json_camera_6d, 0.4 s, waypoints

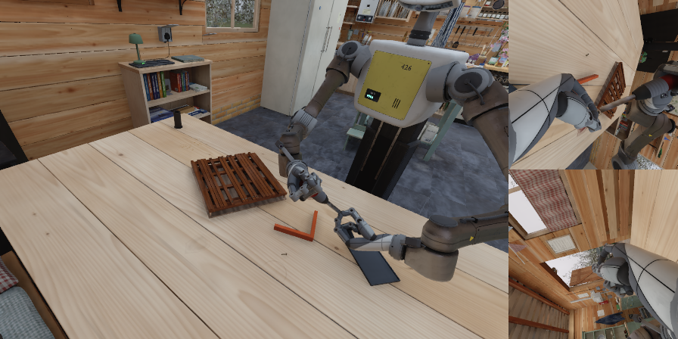R 156 11 519, 50 -22 -84, -48 74 -47, 0, tips 25 84 119, 26 83 97, 6 37 63, -12 33 60. L 259 130 683, -37 -71 59, 69 -64 -34, 0, tips 19 -45 122, 20 -56 123, 7 -48 70, -11 -46 62. Base. Camera 605, 9 -82 -57
{"right": {"position": [0.156, 0.011, 0.519], "rotation": [-0.725, -0.636, -0.265, -0.476, 0.740, -0.475], "gripper": 0.000, "thumb": [0.025, 0.084, 0.119], "index": [0.026, 0.083, 0.097], "middle": [0.006, 0.037, 0.063], "ring": [-0.012, 0.033, 0.060]}, "left": {"position": [0.259, 0.130, 0.683], "rotation": [-0.624, -0.280, -0.729, 0.685, -0.644, -0.340], "gripper": 0.000, "thumb": [0.019, -0.045, 0.122], "index": [0.020, -0.056, 0.123], "middle": [0.007, -0.048, 0.070], "ring": [-0.011, -0.046, 0.062]}, "base": [0.000, 0.000, 0.000]}

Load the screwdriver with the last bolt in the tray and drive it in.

{"right": {"position": [0.156, 0.010, 0.518], "rotation": [-0.726, -0.634, -0.266, -0.475, 0.742, -0.472], "gripper": 0.000, "thumb": [0.028, 0.096, 0.109], "index": [0.025, 0.077, 0.096], "middle": [0.006, 0.039, 0.060], "ring": [-0.013, 0.035, 0.057]}, "left": {"position": [0.266, 0.135, 0.689], "rotation": [-0.625, -0.279, -0.729, 0.685, -0.644, -0.340], "gripper": 0.000, "thumb": [0.018, -0.047, 0.121], "index": [0.020, -0.053, 0.123], "middle": [0.007, -0.048, 0.073], "ring": [-0.011, -0.044, 0.065]}, "base": [0.000, 0.000, 0.000]}
